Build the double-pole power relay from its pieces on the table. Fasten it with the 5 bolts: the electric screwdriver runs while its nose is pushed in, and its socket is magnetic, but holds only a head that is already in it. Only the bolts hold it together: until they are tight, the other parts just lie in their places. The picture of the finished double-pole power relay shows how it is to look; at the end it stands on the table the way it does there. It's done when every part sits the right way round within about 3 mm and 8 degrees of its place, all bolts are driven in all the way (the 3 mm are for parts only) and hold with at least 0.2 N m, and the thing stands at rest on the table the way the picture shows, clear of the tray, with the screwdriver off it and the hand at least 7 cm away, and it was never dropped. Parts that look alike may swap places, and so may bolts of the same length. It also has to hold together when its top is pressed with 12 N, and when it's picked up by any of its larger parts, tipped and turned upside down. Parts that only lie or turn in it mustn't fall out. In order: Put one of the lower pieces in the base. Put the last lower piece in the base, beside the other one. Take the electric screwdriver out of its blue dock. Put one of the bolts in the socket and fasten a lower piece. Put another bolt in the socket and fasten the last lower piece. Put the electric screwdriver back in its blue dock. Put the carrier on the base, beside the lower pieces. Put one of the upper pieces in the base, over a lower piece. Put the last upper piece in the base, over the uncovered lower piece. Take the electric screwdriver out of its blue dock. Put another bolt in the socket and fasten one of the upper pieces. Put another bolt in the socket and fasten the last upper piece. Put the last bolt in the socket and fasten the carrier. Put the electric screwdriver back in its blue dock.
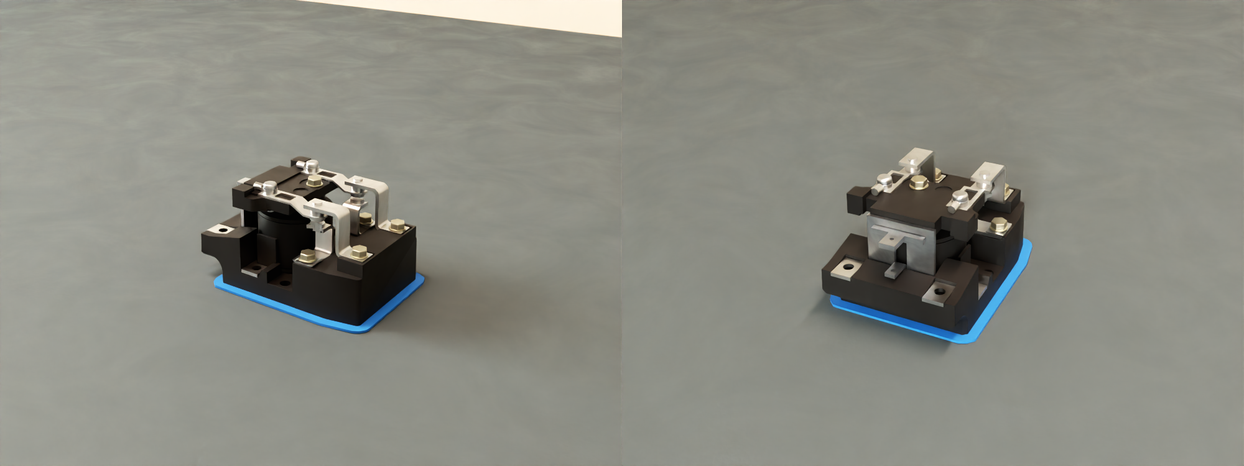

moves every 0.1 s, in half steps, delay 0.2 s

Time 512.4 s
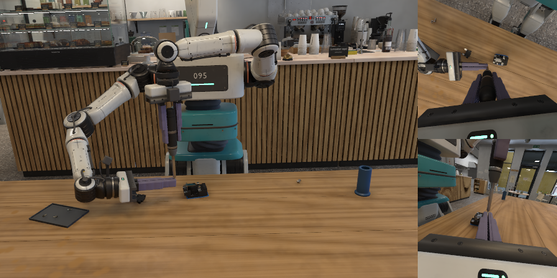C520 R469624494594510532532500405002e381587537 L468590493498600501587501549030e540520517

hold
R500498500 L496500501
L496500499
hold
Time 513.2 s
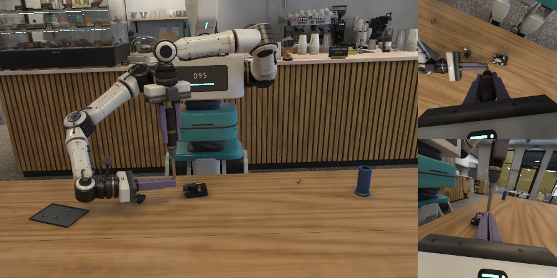C520 R469624494594510532532500405002e381587537 L468590494499600501587500549030e539519517

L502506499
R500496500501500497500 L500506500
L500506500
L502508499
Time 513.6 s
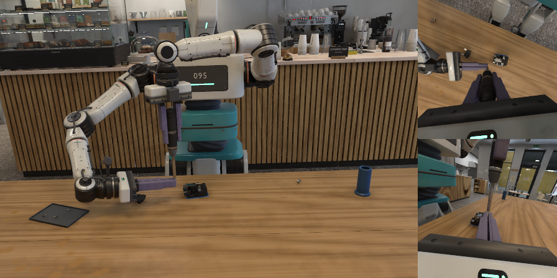C520 R469624494594511532532500405002e381587537 L468591493498600501587501549030e540520517

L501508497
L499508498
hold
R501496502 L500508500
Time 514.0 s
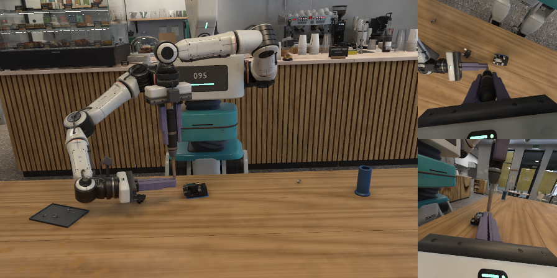C520 R469624494594510532532500405002e382588537 L468591493498600501587501549030e540520517

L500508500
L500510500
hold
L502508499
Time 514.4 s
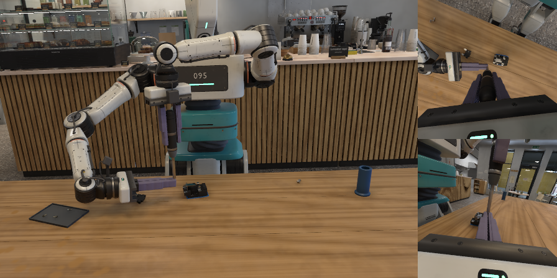C520 R469624494594510532532500405002e381588537 L468592493498600501587501549030e539520517

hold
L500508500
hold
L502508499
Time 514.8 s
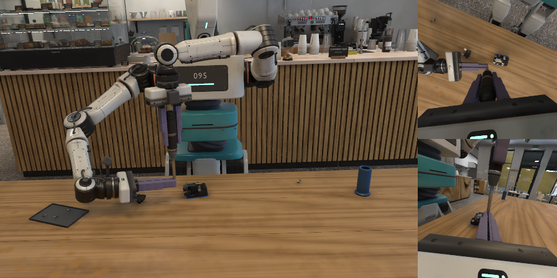C520 R469624494594510532532500405002e381588537 L468592493498600501587501549030e540520516

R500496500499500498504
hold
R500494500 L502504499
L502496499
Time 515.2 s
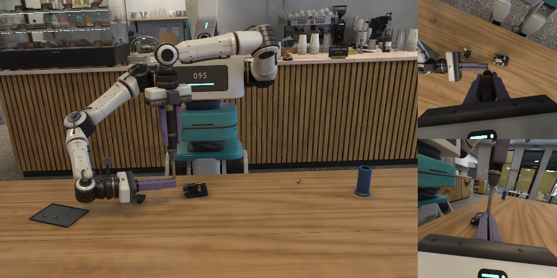C520 R469625494594510531532500405002e381588537 L468593493498600501587501549030e540520516

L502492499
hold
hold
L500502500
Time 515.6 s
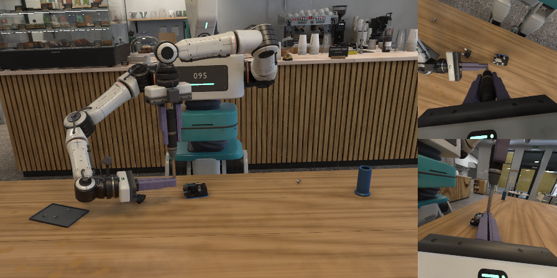C520 R469624494594510532532499405002e381587537 L468591493498600501587501549030e540520517

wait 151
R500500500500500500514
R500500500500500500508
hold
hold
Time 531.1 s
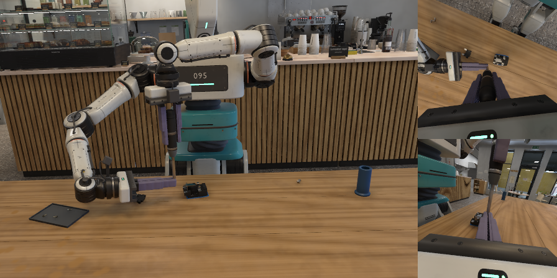C520 R469624494594510532532500405002e381588537 L468591493498600501587501549030e540520517

R496502499 L501494502
R484504497 L500486500
R473506497500500506537 L503480501
R467510497500502523500 L506476504
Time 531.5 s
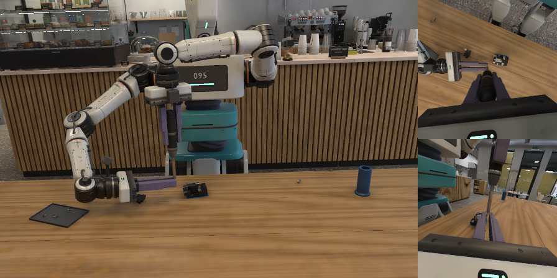C520 R469624494594510532532500405010e381588537 L468591493498600501587501549030e540520517

R465512502501502540500 L518480509
R463514504501504551500 L537500515
R464514506501508557500 L553518517
R462512507500510559500 L562522520e562494501
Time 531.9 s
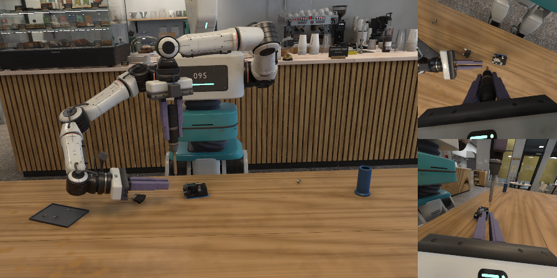C520 R462626494592525531530505405011e377582539 L470587494498600501587501549030e542518517

R460512508498512560500 L559522522
R460510508498514560500e481434507 L546526516
R460510506495514559500 L533530510
R460508506495516557500 L518532504
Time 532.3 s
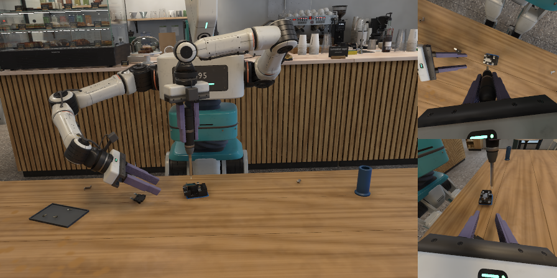C520 R454629495574563524518516403047e369567543 L482592499498600500587502549030e556517518

R458506506493518558500 L507530502
R453504506491520558500 L503524501
R455502505490520555500 L502514499e499498496
R462500505489518546500 L500504500
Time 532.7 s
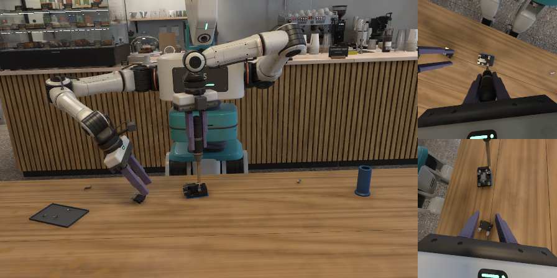C520 R445631497541590513498515401047e367555543 L487600500498600501587501549030e560520517

R470500504490514537500
R478502504493510528500
R485500501495506517500
R494498500498502507500
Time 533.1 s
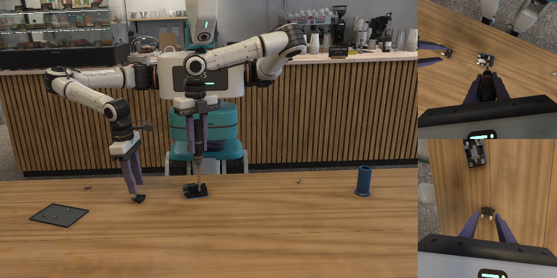C520 R436632498508600502481503402047e370548539 L487602500498600501587501549030e560520516

hold
R500500500
hold
hold
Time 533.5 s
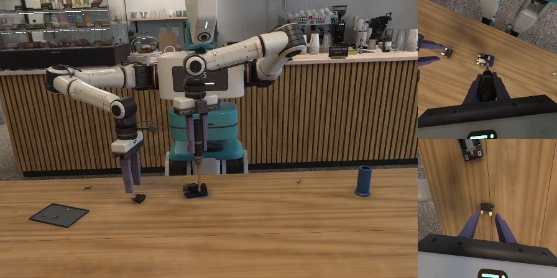C520 R434632498500600500478500402047e372547537 L487602500498600501587501549030e560520516

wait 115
L500500500
L501504502
L499508504
L499508504
L499508503
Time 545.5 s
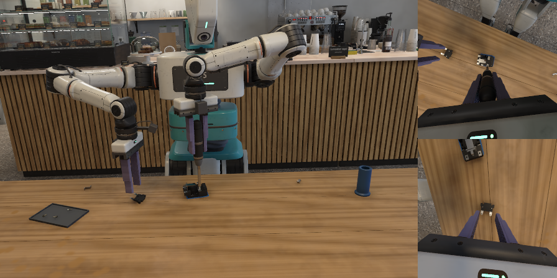C520 R434632498500600500478500402047e372547538 L487603500498600501587501549030e560520516

L500506500
L500504500
hold
hold
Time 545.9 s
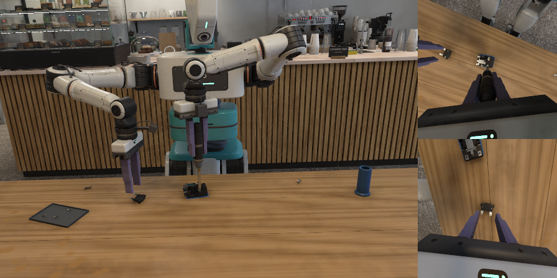C520 R434632498500600500478500402047e372547538 L487605500498600501587501549030e560521516

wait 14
L499498503
L499498504
hold
L500498500
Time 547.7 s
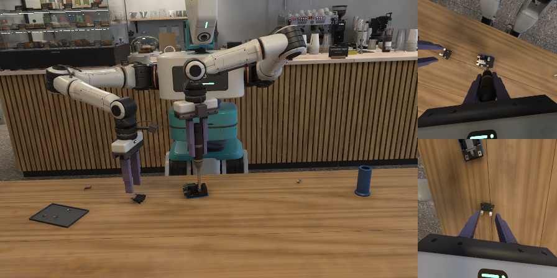C520 R434632498500600500478500402047e372547538 L487605501498600501587501549030e560521516

L499500498
L501502496
hold
L500500500
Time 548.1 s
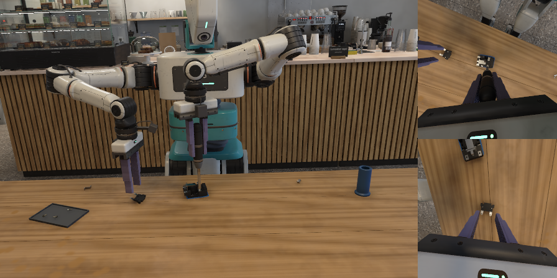C520 R434632498500600500478500402047e372547538 L487605501498600501587501549030e560521516

L500500500
L499500498
L501498497
hold
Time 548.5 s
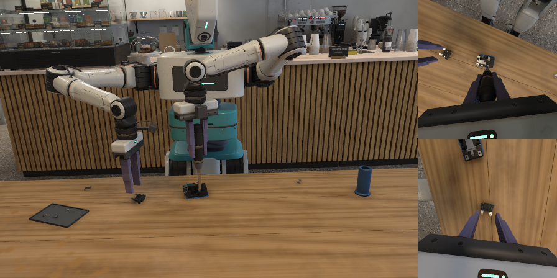C520 R434632498500600500478500402047e372547538 L487606500498600501587501549030e560522515

L503498501
hold
L501498502
L496498501
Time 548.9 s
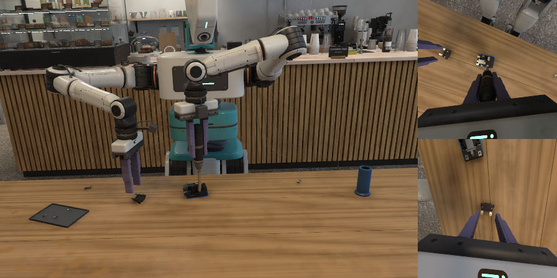C520 R434632498500600500478500402047e372547538 L487606500498600501587501549030e560522515

hold
hold
L500500500
hold
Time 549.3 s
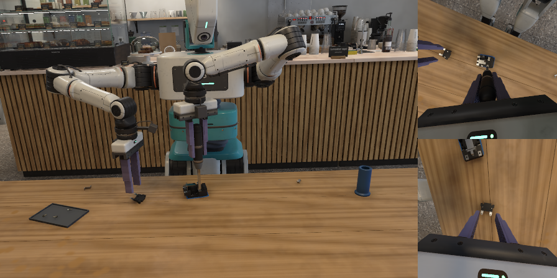C520 R434632498500600500478500402047e372547537 L487606500499600501587501549030e559522515

L500502500
L500506500
L500508500
L500510500
L500510500
L500510500
hold
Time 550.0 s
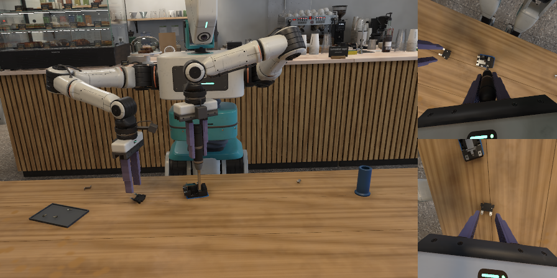C520 R434632498500600500478500402047e372547537 L487606500499600501587501549030e559522515

hold
hold
hold
L500508500
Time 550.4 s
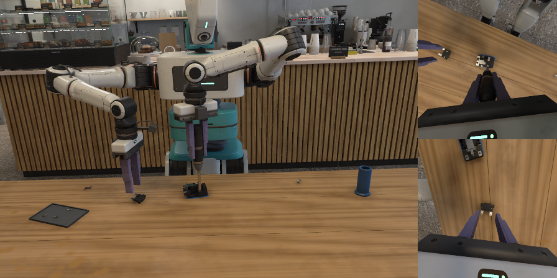C520 R434632498500600500478500402047e372547537 L487607500499600501587501549030e559522515

hold
L502508499
hold
L500508500
